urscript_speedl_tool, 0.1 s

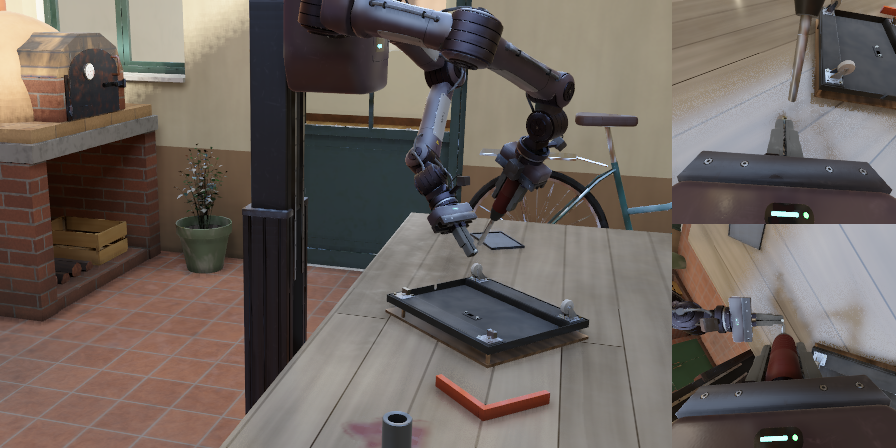R 381 400 1721, -28 87 42, 61 49 -62, 35. L 328 548 1809, 42 68 -60, -81 -1 -58, 2. Base. Camera 1367, 0 26 97, 100 -1 0

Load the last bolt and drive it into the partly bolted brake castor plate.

speedl(in_tool([0.004, 0.004, 0.007, 0.00, 0.00, 0.00]), a=5) # right
rq_move(254) # right
speedl(in_tool([-0.002, -0.003, 0.004, 0.04, 0.07, 0.06]), a=5) # left
rq_move(255) # left
set_base([0.000, 0.000, 0.00])
